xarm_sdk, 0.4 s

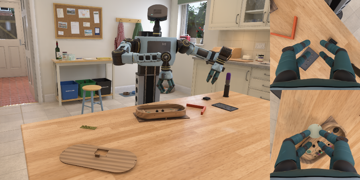R 464 -82 891, 0 5 -100, 73 69 4, 21, tips 19 -19 130, 19 18 130, -19 16 129, -19 -16 129. L 403 291 932, -17 -30 -94, -86 50 0, 24, tips 18 20 131, 19 -20 131, -19 -20 131, -19 20 131. Base. Camera 1670 -640 1228, -93 27 -25, 27 96 2
right.set_servo_cartesian([464.4, -82.5, 890.9, 177.9, -1.9, 133.5])
right.set_gripper_position(159)
right.move_thumb(18.6, -18.9, 130.1)
right.move_index(18.6, 18.1, 129.9)
right.move_middle(-18.6, 16.3, 129.5)
right.move_ring(-18.6, -16.3, 129.5)
left.set_servo_cartesian([403.1, 291.0, 932.0, -180.0, -20.1, -120.2])
left.set_gripper_position(180)
left.move_thumb(18.3, 20.2, 131.0)
left.move_index(18.6, -19.7, 131.0)
left.move_middle(-18.6, -20.1, 130.8)
left.move_ring(-18.6, 20.5, 130.9)
base.move(0.0, 0.0, 0.0)

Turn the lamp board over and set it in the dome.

right.set_servo_cartesian([482.3, -109.1, 890.3, 177.0, -0.9, 161.2])
right.set_gripper_position(146)
right.move_thumb(18.6, -18.3, 129.9)
right.move_index(18.6, 17.1, 129.6)
right.move_middle(-18.6, 15.4, 130.0)
right.move_ring(-18.6, -15.4, 130.0)
left.set_servo_cartesian([403.2, 291.1, 932.1, -180.0, -20.1, -120.2])
left.set_gripper_position(182)
left.move_index(18.6, -20.4, 130.9)
left.move_middle(-18.6, -20.2, 130.8)
left.move_ring(-18.6, 20.5, 130.7)
base.move(0.0, 0.1, 0.0)
